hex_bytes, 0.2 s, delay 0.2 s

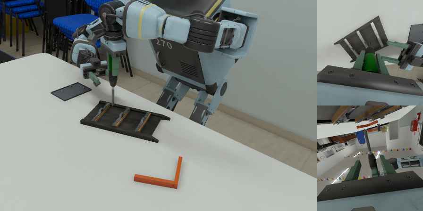R -162 563 1149, 53 0 -85, 85 0 53, 56. L -126 496 1092, 1 100 1, -52 0 85, 31. Base. Camera 1461, 4 50 87, 100 -8 0

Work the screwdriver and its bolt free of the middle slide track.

8067EC8077E180B7F97D48187FD7F4800800800FFF800800800
